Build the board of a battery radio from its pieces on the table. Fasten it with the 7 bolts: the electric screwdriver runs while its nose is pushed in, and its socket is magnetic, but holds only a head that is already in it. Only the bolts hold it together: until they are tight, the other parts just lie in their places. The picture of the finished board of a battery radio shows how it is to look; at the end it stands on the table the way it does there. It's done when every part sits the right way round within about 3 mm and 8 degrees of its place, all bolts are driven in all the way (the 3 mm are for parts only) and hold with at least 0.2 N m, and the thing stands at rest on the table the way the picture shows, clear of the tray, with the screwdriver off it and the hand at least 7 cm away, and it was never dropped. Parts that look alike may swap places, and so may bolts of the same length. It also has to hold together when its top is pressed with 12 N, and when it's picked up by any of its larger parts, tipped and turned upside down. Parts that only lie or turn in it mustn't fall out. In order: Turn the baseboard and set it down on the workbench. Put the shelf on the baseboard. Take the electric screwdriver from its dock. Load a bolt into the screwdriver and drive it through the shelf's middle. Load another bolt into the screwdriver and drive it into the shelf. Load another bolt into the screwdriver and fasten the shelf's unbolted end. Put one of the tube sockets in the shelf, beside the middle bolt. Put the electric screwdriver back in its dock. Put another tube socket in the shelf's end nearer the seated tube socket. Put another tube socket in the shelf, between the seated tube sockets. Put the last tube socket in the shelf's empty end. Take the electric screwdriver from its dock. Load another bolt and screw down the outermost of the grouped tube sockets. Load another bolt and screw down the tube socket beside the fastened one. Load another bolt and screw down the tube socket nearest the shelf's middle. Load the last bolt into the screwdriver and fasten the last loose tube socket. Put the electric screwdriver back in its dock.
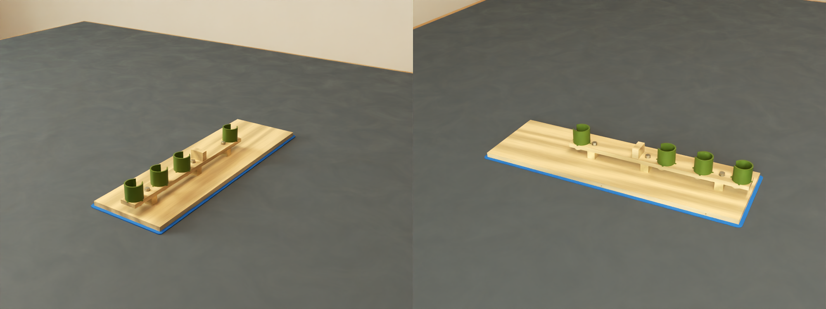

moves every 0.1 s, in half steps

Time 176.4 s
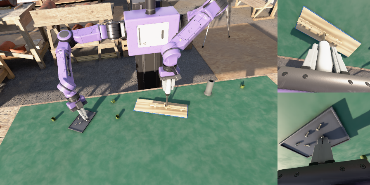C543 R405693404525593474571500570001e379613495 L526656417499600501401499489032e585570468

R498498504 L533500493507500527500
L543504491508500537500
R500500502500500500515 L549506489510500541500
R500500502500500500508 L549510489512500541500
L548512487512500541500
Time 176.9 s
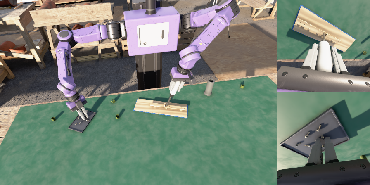C543 R405693404525593474571500570009e378613496 L535657415474596507404475488032e601577469

L543504491510500535500
R500500500 L537492492507500527500
L527474495504500517500
L519460496e521504512
L512456497
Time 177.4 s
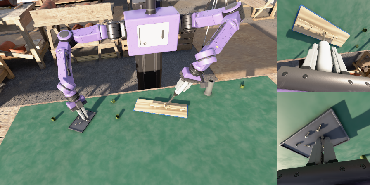C543 R405693404525593474571500570009e378613496 L541654414460591511409461487032e612584472

L508458499
R500500500504500504500 L506468499
R500502502509500509500 L506478499
R500502502518500518500 L502486500
R498506502527500527500e518486446 L502492500
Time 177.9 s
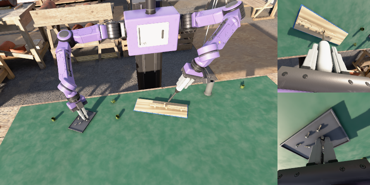C543 R405694405520596480571500570009e379612494 L542648413460591511409461487032e612583473

R500506500529500529500
R500506500525500527500
R500502500516500518500
hold
hold
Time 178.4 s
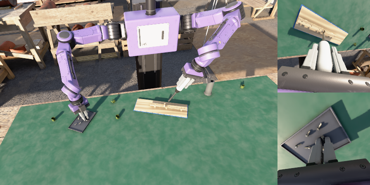C543 R405694404506600493571500570009e382610484 L542648413460591511409461487032e612583474

R500500502502500500503
R500500502500500500503
R500500500500500500495
hold
R500500500500500500495
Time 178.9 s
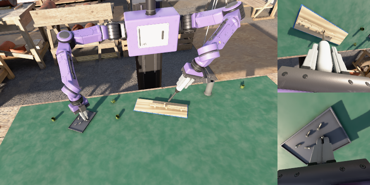C543 R405694404506600494571500570001e383609484 L542648413460591511409461487032e612583474

hold
hold
hold
L500498500
hold
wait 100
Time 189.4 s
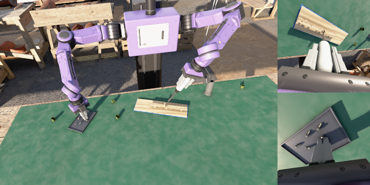C543 R405694404506600494571500570001e383609484 L542648413460591511409461487032e612583473

R500498502 L498496498500498500500
R500494502 L496490496500494496500
R500484500 L489480487503486490500
R500472500 L482468476506474483500
R504460498500502498500 L472454463507460473500
R514452500502506496500 L461440450508446465500
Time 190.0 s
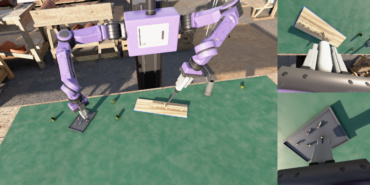C543 R405691405506600494571500570001e382609485 L540645410466593509408469475032e606579472

R532450497503516490500 L454428441506436458500
R557454496508528483500 L450424438505430456500
R585464493511540473500 L454430441500432458500
R613476492518552466500 L459444449498440464500
R634486490522562460500 L468464458495452473500
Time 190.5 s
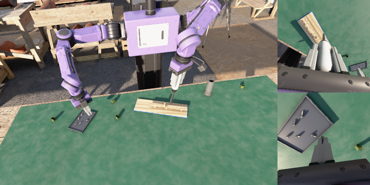C543 R417683404517598497583488555001e383606482 L531631398491600503423495436032e579570468

R646492487529568457500e530486447 L479488472496466481500
R652494486533570457500 L488506483497478488500
R654496486539570458500 L495518491
R656494487543568458500 L498520498
R654494488547566459500e544504442 L500518500
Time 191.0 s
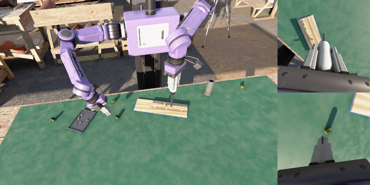C543 R443682401541591503590459512001e391603471 L527631394500600500435500424032e570572466

R654492488549564459500
R652494488553562459500
R652492486556560462500
R652492486562556462500e559528440
R652492486566552465500 Le504496498
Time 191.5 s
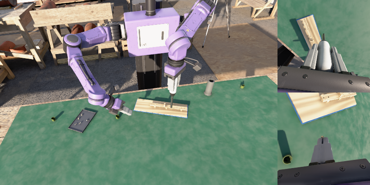C543 R476680398568572511567443453001e401606459 L527633394500600500435500424032e570572466

R652490486568550465500
R652492486570546465500
R652488486572542465500 L500498500
R646488487574538468500
R638488489571532471500
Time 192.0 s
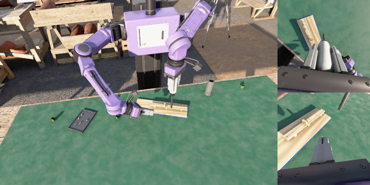C543 R506678395586547517536465414001e416615448 L528633394500600500435500424032e570572466

R622490489565526475500
R602494491555520478500
R577496492542514482500
R555498494530510487500 L500498502
R532498497519506492500
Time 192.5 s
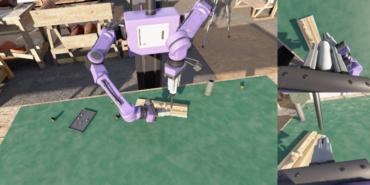C543 R526676393594528519521495402001e430623444 L528634394500600500435500424032e570572466

R516498500
hold
R502500500
hold
hold
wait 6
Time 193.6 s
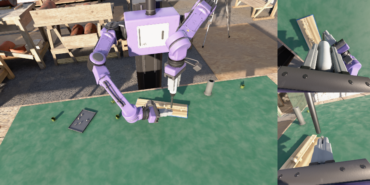C543 R528676393595525519520499402001e432624443 L528634394500600500435500424032e570572466

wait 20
L500500500
L502502498
L502506496
L505510494
L504514496
R500498500 L504514496
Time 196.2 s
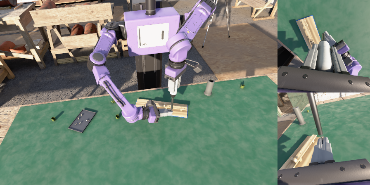C543 R528676393595525519520499402001e432624443 L528635394500600500435500424032e570573465

L502512498
L500508500
hold
L496502502
L498500500
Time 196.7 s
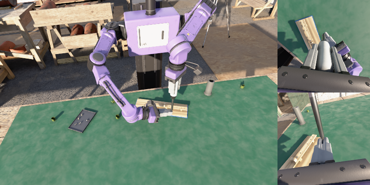C543 R528676393595526519520499402001e432624443 L528637393500600500435500424032e570574465

L500500498
L504500498
L504500500
L504500504
L499500506
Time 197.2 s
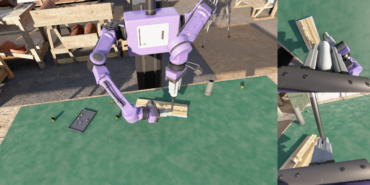C543 R528676393595526519520499402001e432624443 L529637393500600500435500424032e571574465

L496500504
L496500500
hold
hold
hold
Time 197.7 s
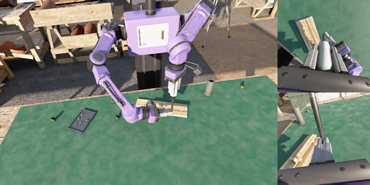C543 R528676393595526519520499402001e432624443 L528637393501600500435501424032e570574465

L502500502
hold
hold
hold
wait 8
L500500500500512500500
